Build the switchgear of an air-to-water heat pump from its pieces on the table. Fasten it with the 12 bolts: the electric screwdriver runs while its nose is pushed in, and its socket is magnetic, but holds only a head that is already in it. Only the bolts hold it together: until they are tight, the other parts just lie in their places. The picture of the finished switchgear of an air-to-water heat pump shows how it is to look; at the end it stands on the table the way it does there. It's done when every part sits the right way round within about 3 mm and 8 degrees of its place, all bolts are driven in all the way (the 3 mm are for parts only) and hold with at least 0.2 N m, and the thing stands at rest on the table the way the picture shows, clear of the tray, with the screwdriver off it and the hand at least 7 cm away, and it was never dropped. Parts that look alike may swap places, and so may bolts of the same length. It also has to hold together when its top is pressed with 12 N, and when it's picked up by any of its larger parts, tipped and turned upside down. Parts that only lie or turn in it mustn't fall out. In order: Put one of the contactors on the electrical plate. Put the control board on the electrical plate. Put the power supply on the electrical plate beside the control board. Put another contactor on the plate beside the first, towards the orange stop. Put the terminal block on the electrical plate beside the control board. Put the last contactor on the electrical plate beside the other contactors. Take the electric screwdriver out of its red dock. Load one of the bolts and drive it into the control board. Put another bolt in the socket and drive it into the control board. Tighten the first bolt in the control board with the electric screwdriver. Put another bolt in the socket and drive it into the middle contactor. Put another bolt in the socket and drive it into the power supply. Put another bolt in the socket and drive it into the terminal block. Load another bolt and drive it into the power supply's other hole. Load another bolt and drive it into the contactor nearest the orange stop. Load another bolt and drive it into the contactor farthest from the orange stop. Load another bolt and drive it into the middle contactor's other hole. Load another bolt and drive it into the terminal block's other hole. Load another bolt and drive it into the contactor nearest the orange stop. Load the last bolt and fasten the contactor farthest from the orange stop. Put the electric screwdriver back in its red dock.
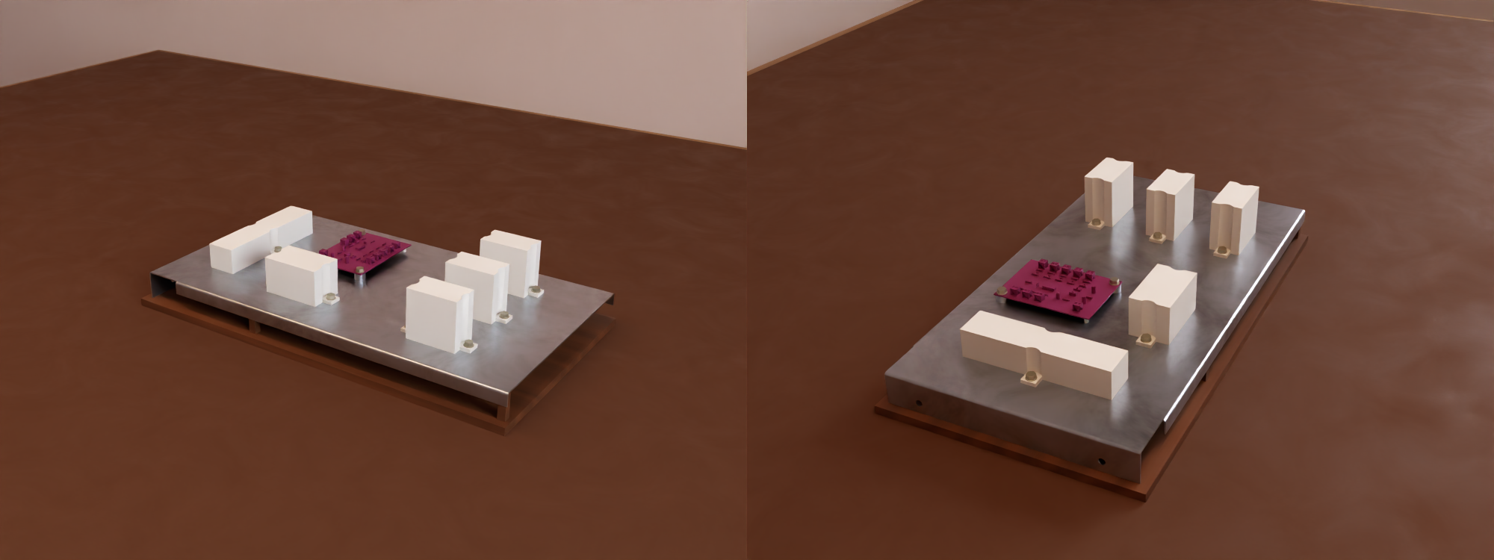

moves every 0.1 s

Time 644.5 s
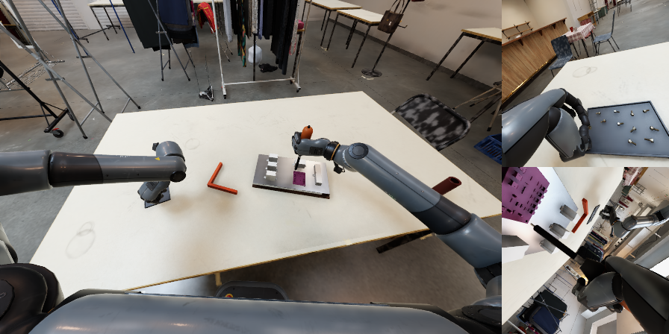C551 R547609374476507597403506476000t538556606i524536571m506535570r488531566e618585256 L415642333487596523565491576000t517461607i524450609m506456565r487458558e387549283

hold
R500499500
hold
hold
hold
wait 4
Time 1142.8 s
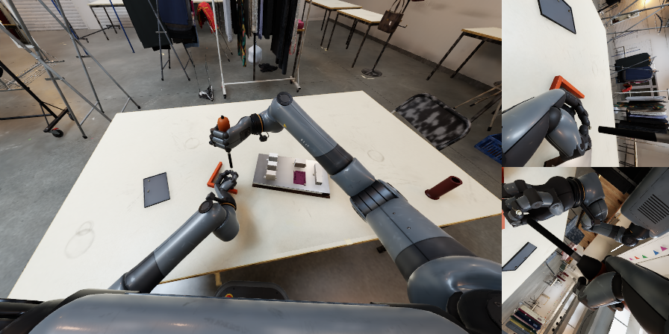C551 R470589354404502528472502404000t538558605i524537570m506536569r487533563e576589296 L487626348546481587564439453000t517460607i524450609m506456571r487459563e416618237

Ri499509486m503509489r501511491 L500499500500502499500t502496498i500504498m500500499r500500499
Ri499509486m503509489r501511491 L500498499499505499500m500500497r500500497
Ri499509487m503509489r501511491 L500496499499508498500
Ri499509487m503509489r501511491 L500495499499511498500m500500497r500500497
Ri499509486m503509489r501511491 L500494499499512498500m500500497r500499498
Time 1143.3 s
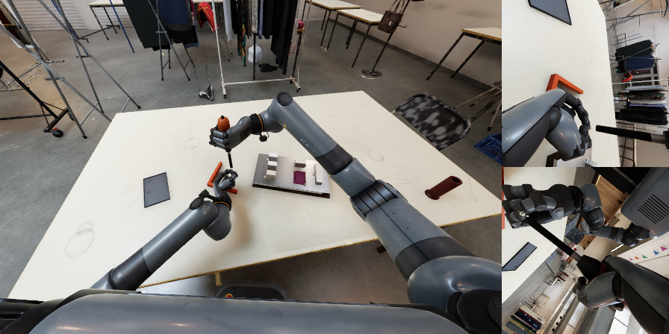C551 R470589354404502528472502404000t538558605i524537570m506536569r487533563e576589296 L487625347556481581556437446000t517460607i524450609m506456567r487459559e409614238

Ri499509486m503509489r501511491 L499493500500512498500
Ri499509486m503509489r501511491 L500494501500511498500
Ri499509487m503509489r501511491 L500496500499509498500m500499499r500500499
Ri499509487m503509489r501511491 L500497500499505499500
Ri499509487m503509489r501511491 L500496500
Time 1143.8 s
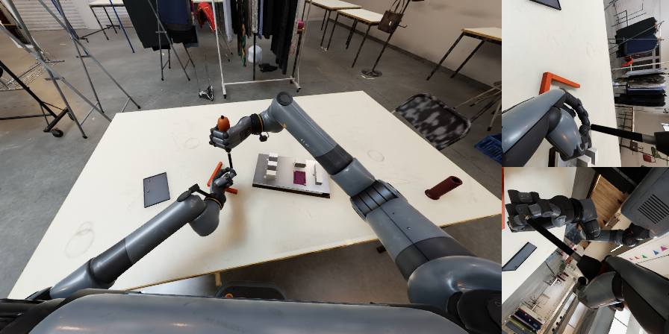C551 R471589354404502528472502404000t538558605i524537570m506536569r487533563e576589296 L487622347567480572545434440000t517460607i524450609m506455565r487458558e400607242

Ri499509486m503509489r501511491
Ri499509486m503509489r501511491 L499498500
Ri499509486m503509489r501511491 L498498501
Ri499509487m503509489r501511491
Ri499509487m503509489r501511491 L500498502
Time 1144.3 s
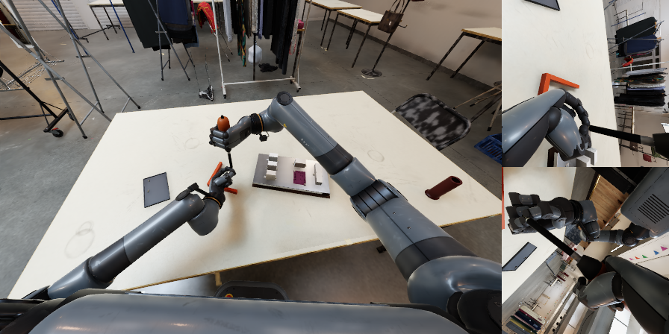C551 R470589354404502528472502404000t538558605i524537570m506536569r487533563e576589296 L486622347567480572545434440000t517460607i524450609m506455565r487458558e399607243

Ri499509486m503509489r501511491 L501499502
R500500499i499509486m503509489r501511491 L502499501
Ri499509487m503509489r501511491 L503499500
Ri499509487m503509489r501511491 L502499498
Ri499509487m503509489r501511491 L501499497
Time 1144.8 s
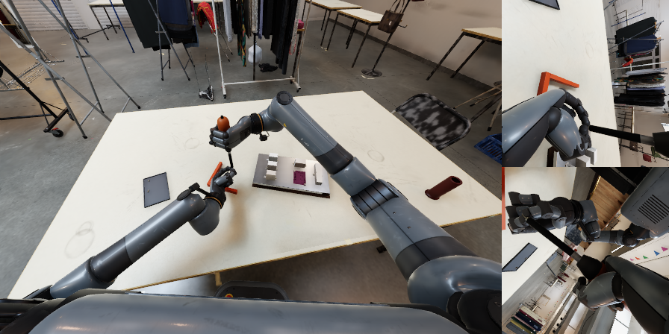C551 R471589354404503528472503404000t538558605i524537569m506536569r487533563e576589296 L487622347567480572545434440000t517460607i524450609m506455565r487458558e399607243

Ri499509487m503509489r501511491 L500499498501498500500
Ri499509487m503509489r501511491 L500499500500494500500
R501499503500507501500i499509487m503509489r501511491 L500499500499491500500
R502499508500515500500i499509487m503509489r501511491 L500499499499489501500
R503499509500520500500i499509487m503509489r501511491 L501499497498484502500
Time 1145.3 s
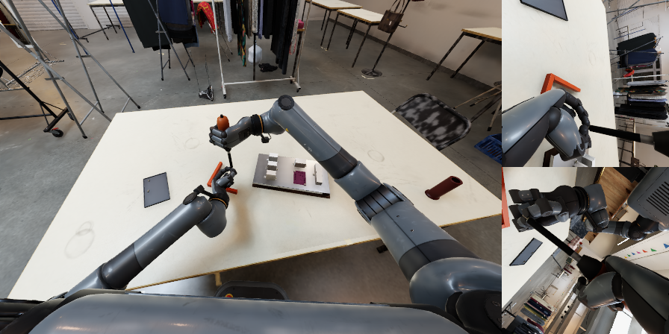C551 R471589356409503541459502409000t538558605i524537570m506536569r487533563e579590294 L486621347556481581554435447000t517460608i524450610m506455565r487458558e405612240

R505499508501523500500i499509486m503509489r501511491e525505485 L503499497497479502500
R507500507501524500500i499509486m503509489r501511491 L504499497498477501500
R508500507501523500500i499509487m503509489r501511491e527493490 L504499498499477500500t502495497
R506500505501519500500i499509487m503509489r501511491 L502499499499480500500
R504500503501513501500i499509487m503509489r501511491e516488498 L501499500499486500500
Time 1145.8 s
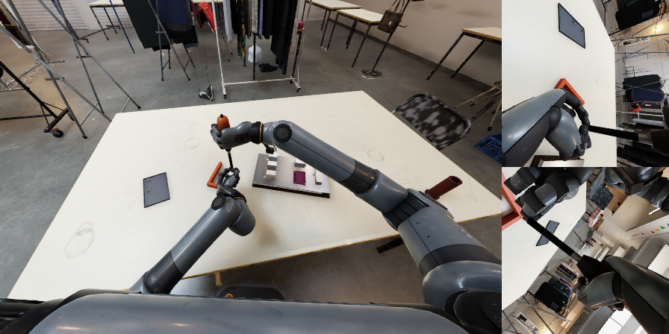C551 R475589360432504573427503432000t538558605i524537570m506536569r487533563e591588289 L487621349522485596570434474000t516460607i524450610m506455565r487458558e427622238

R500501499501500501500i499509486m503509489r501511491 L499500500500500500500
R495501495501485500500i499509486m503509489r501511491 L498499499500515500500
R491500492500477500500i499509486m503509489r501511491e475512507 L496498499500522500500e452484500
R491499492500475500500i499509487m503509489r501511491 L496498500500524500500
R494499492501475501500i499509487m503509489r501511491 L497499501500525500500
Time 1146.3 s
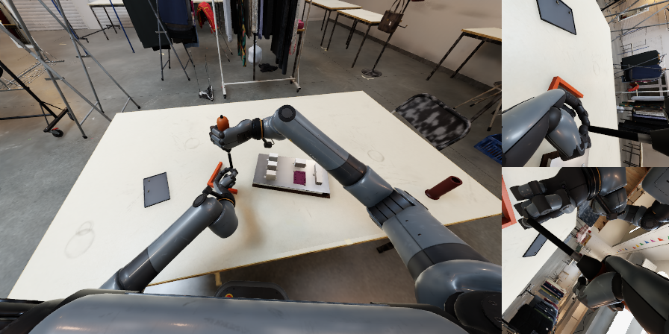C551 R472589357414504550450503413000t538558605i524537570m506536569r487533563e585590291 L487621347549485586560434454000t516460607i524450609m506455565r487458558e414617239

R496500491501475501500i499509487m503509489r501511491e474494516 L498500501500524500500t502496498i500505496
R496499491500477501500i499509486m503509489r501511491 L499499500500523500500i500505497e455465518
R497498491500480500500i499509486m503509489r501511491 L500498500501521499500e451448540
R497498492501482500500i499509487m503509489r501511491 L500498500500518500500e455438552
R498499494501485501500i499509487m503509489r501511491 L499499501499513501500e471448542
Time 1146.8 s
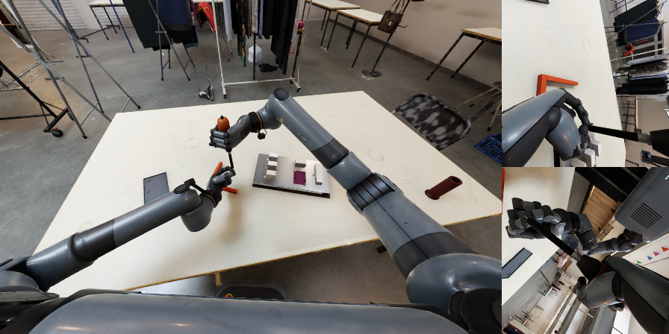C551 R470589352401504516484502401000t538558605i524537569m506536569r487533563e573586298 L486621346577485562539434436000t516460607i524449609m506455565r487458558e390594254

R499499497501494501500i499509487m503509489r501511491 L499499501499505501500e488472523
R501498502501509501500i499509487m503509489r501511491 L501498499500491500500e506504507
R503498506501520501500i499509487m503509489r501511491 L503498498500480500500
R505499508501524501500i499509487m503509489r501511491 L504499497500475501500
R505499507501521501500i499509487m503509489r501511491 L502499499500478501500
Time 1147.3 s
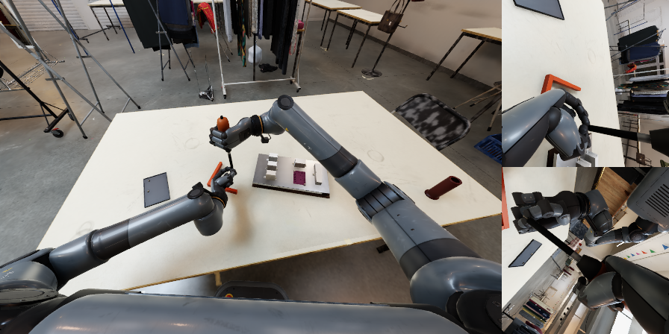C551 R471589355408503540460503408000t538558605i524537570m506536569r487533563e579589295 L487621347559485579554434448000t516459607i524449610m506455565r487458558e394598259

R503499504500512501500i499509486m503509489r501511491 L501500499500487500500
Ri499509486m503509489r501511491
Ri499509486m503509489r501511491 L499500500
Ri499509486m503509489r501511491
Ri499509486m503509489r501511491
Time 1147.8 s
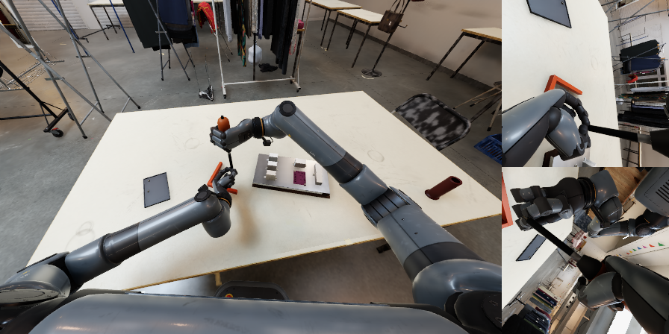C551 R472589356411503546454502411000t538558605i524537569m506536569r487533563e582591292 L487621347553485583557434452000t516459607i524450610m506455565r487458558e399603258

Ri499509486m503509489r501511491 Lt502498499i500504497
Ri499509487m503509489r501511491 Lm500501501r500500501
Ri499509487m503509489r501511491 L499500500500498500500m500501502r500500502
Ri499509486m503509489r501511491 L500502499500495500500i500503498m500501503
Ri499509486m503509489r501511491 L501504499500491500500t502499500r500501502
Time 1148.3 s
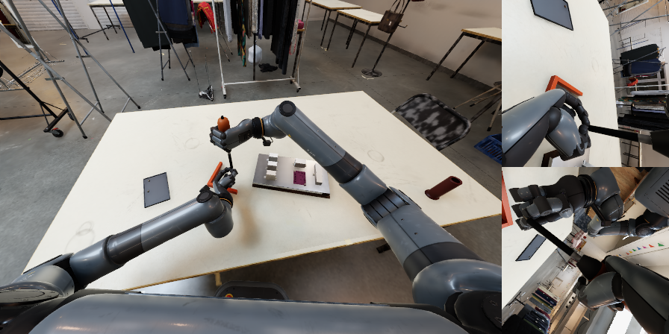C551 R472589356411502546454502411000t538558605i524537569m506536569r487533563e582591292 L487622348549485586560434454000t516459607i524450609m506456567r487458560e400604258

Ri499509486m503509489r501511491 L502507498500488500500m500500502r500501502
Ri499509487m503509489r501511491 L502509498500486500500
Ri499509487m503509489r501511491 L502508498500486500500m500500502r500500501
Ri499509486m503509489r501511491 L501506499500488500500i500501499r500500501
Ri499509486m503509489r501511491 Lm500500502r500500502
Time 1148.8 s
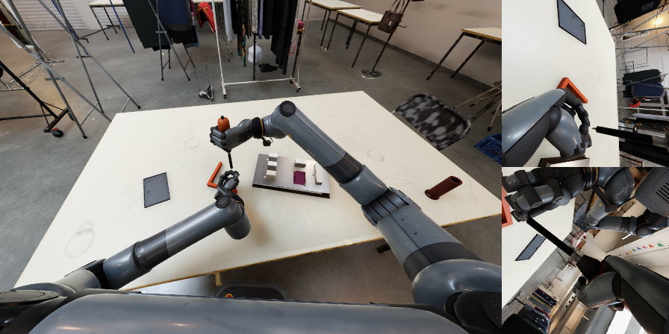C551 R472589356411502546454502411000t538558605i524537569m506536569r487533563e582591292 L487626348528485595569434469000t517459607i524450609m506456570r487459562e412613256

Ri499509486m503509489r501511491
Ri499509486m503509489r501511491
Ri499509486m503509489r501511491
Ri499509486m503509489r501511491
Ri499509487m503509489r501511491
Ri499509487m503509489r501511491
Ri499509486m503509489r501511491
Ri499509486m503509489r501511491
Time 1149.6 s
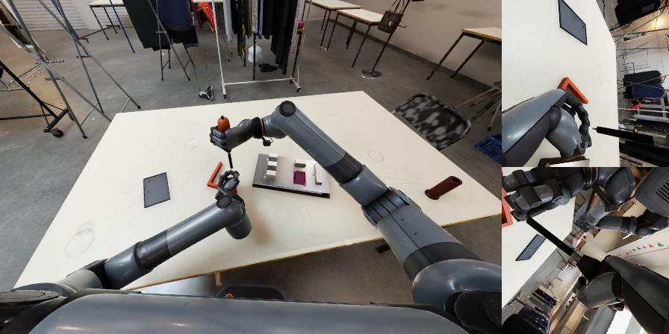C551 R472589356411502546454502411000t538558605i524537569m506536569r487533563e582591292 L487626348528485595569434469000t517459607i524450609m506456571r487459563e413614256

Ri499509486m503509489r501511491
Ri499509486m503509489r501511491
Ri499509486m503509489r501511491
Ri499509487m503509489r501511491
Ri499509487m503509489r501511491
Ri499509486m503509489r501511491
Ri499509486m503509489r501511491
Ri499509486m503509489r501511491
Ri499509486m503509489r501511491
Ri499509486m503509489r501511491
Ri499509487m503509489r501511491
Ri499509487m503509489r501511491
Ri499509486m503509489r501511491
Ri499509486m503509489r501511491
Ri499509486m503509489r501511491
Ri499509486m503509489r501511491
Ri499509486m503509489r501511491
Ri499509487m503509489r501511491
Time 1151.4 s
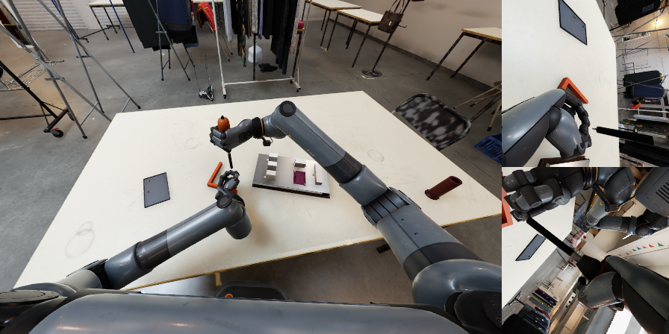C551 R472589356411502546454502411000t538558605i524537569m506536569r487533563e582591292 L487626348528485595569434469000t517459607i524450609m506456571r487459563e413614256

Ri499509487m503509489r501511491
Ri499509486m503509489r501511491
Ri499509486m503509489r501511491
Ri499509486m503509489r501511491
Ri499509486m503509489r501511491
Ri499509486m503509489r501511491
Ri499509486m503509489r501511491
Ri499509487m503509489r501511491
Ri499509487m503509489r501511491
Ri499509486m503509489r501511491
Ri499509486m503509489r501511491
Ri499509486m503509489r501511491
Ri499509486m503509489r501511491
Ri499509486m503509489r501511491
Ri499509487m503509489r501511491
Ri499509487m503509489r501511491
Ri499509486m503509489r501511491
Ri499509486m503509489r501511491
Ri499509486m503509489r501511491
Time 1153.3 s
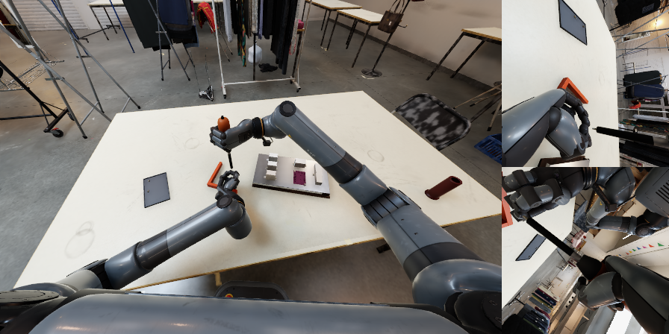C551 R472589356411502546454502411000t538558605i524537569m506536569r487533563e582591292 L487626348528485595569434469000t517459607i524450609m506456571r487459563e413614256

Ri499509486m503509489r501511491
Ri499509486m503509489r501511491
Ri499509487m503509489r501511491
Ri499509487m503509489r501511491
Ri499509486m503509489r501511491
R501497500i499509486m503509489r501511491 Lt500498499i500503498
R501491499i499509486m503509489r501511491e504494503 Lm500500498r500500499
R508489500500502499500i499509486m503509489r501511491 Lr500500498
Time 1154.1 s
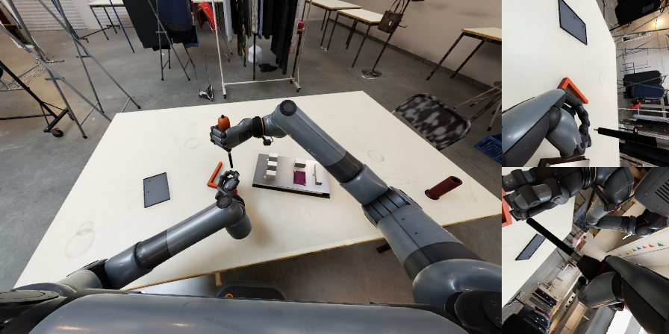C551 R472587356411502546454502411000t538558605i524537569m506536569r487533563e583590292 L487625348528485595569434469000t517459607i524450609m506456571r487459563e413614256

R522492501500506499500i499509486m503509489r501511491 Lm500500497r500500497
R536497503500511500500i499509486m503509489r501511491e531501481 L501498501501501501500i500502498m500500499r500500499e498498505
R546500504500514500500i499509486m503509489r501511491 L503495505502503504500t500503500i500497499m500500502r500500502
R550503506500515500500i499509487m503509489r501511491e536500471 L504491511503507508500t500507501i501492500m500500505r500501505
R551504508500515500500i499509487m503509489r501511491 L506486518505512512500t500509501i501490500m500500506r500501505
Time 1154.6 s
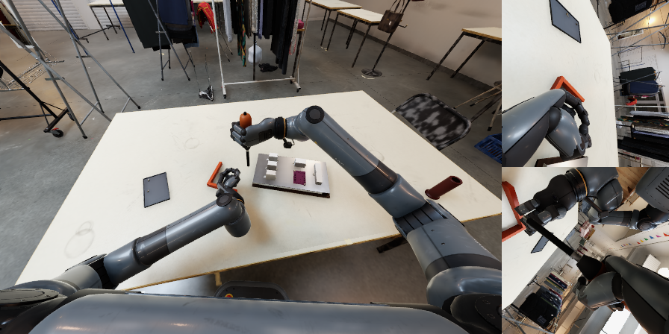C551 R491586358423502563437503423000t538558605i524537570m506536569r487533563e598590282 L488623350534484593571439464000t517461607i524447609m506456571r487459563e411612260

R550504508500515500500i499509486m503509489r501511491e530497469 L508480524507517517500
R550504507500515500500i499509486m503509489r501511491e528495468 L509475530508521523500
R550504505500515500500i499509486m503509489r501511491e526494467 L508474531509524527500
R550504504500515500500i499509486m503509489r501511491e524493467 L505477529510525528500t500501500
R549503504500516500500i499509486m503509489r501511491 L500482525510525529500
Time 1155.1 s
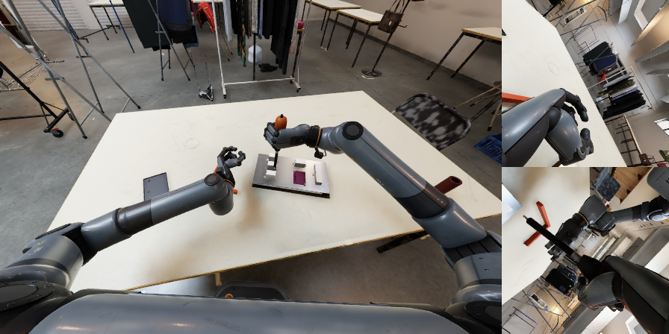C551 R520589362443501582418502443000t538558605i524537569m506536569r487533563e613588264 L493614364571494570568478430004t517468607i525440609m506456575r487460566e400595273

R550502505500516500500i499509487m503509489r501511491e519490469 L496488522510525530500
R550501506500515500500i499509487m503509489r501511491e517489472 L490494520509524530500
R550501507500515500500i499509486m503509489r501511491 L485499518508524531500
R549501507500516500500i499509486m503509489r501511491e512489476 L479504515508524531500
R548502506500516500500i499509486m503509489r501511491e511487477 L471509512508524531500
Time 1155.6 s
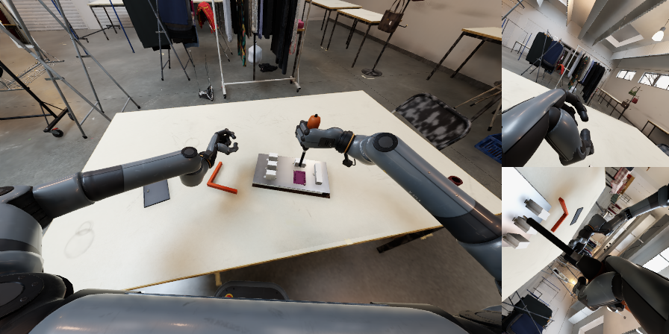C551 R547590365470501595405502469000t538558605i524537569m506536569r487533563e621583249 L486614372588532535529521407004t517468608i525440609m506456575r487460566e389571281

R548504506500516500500i499509486m503509489r501511491e509487479 L464513509507524531500
R548505506500516500500i499509487m503509489r501511491e508487481 L457516506505524530500
R547507506500515500500i499509487m503509489r501511491e506489484 L453517503504522529500
R544509506500514501500i499509486m503509489r501511491e504494487 L452517500503520526500e494497491
R536514506500511500500i499509486m503509489r501511491 L452515498502519523500
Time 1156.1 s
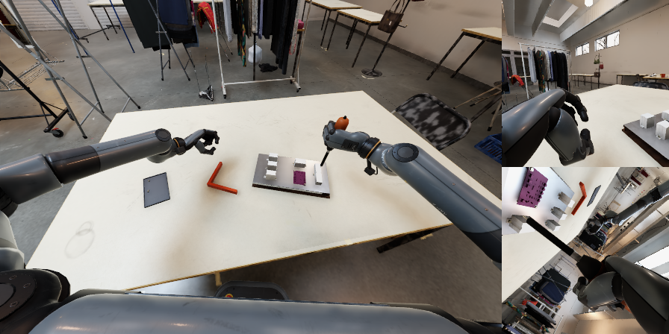C551 R573593368497500600400501497000t538558605i524537570m506536569r487533563e624580239 L461624375567574506474532409004t517468608i525440609m506456575r487460566e385560279

R520522504499506500500i499509486m503509489r501511491e494514495 L451515496500517521500
R507523502i499509487m503509489r501511491e491518498 L452511496500516518500
R501520500i499509487m503509489r501511491e493514499 L452510494499516517500
R500514499i499509486m503509489r501511491e495509499 L452509491499515515500
R499510499i499509486m503509489r501511491e497505499 L452506490498514514500
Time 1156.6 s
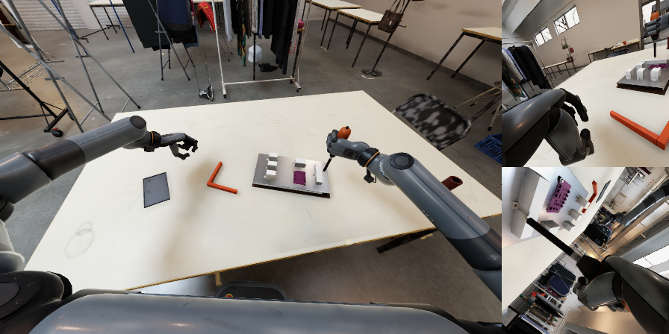C551 R578604369502500600400502502000t538558605i524537570m506536569r487533563e620588237 L432631371538592490439517422004t517468608i525440609m506456575r487460566e384561277

R499506499i499509486m503509489r501511491 L452504488497514513500
Ri499509487m503509489r501511491 L452504486496513513500
Ri499509487m503509489r501511491 L452504485496512512500e501494503
Ri499509486m503509489r501511491e502497500 L452503485496512511500
Ri499509486m503509489r501511491e502497500 L454502484495512509500
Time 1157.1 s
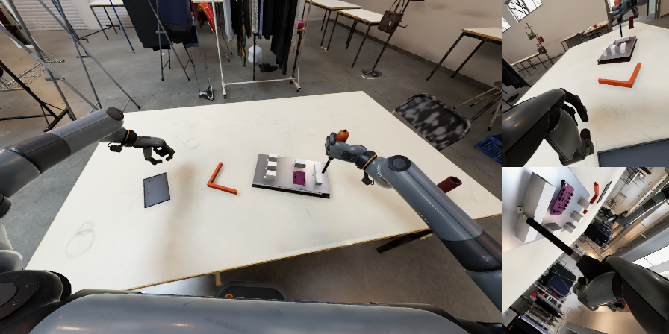C551 R578606369502500600400502502000t538558605i524537570m506536569r487533563e619590237 L404633364512597478421496439004t517468608i525440609m506456575r487460566e385559278

Ri499509486m503509489r501511491 L455504482494512509500
Ri499509486m503509489r501511491 L461509484495510508500
Ri499509487m503509489r501511491 L473518488497507505500
Ri499509487m503509489r501511491 L485522492498504503500
Ri499509486m503509489r501511491 L495519497499502502500
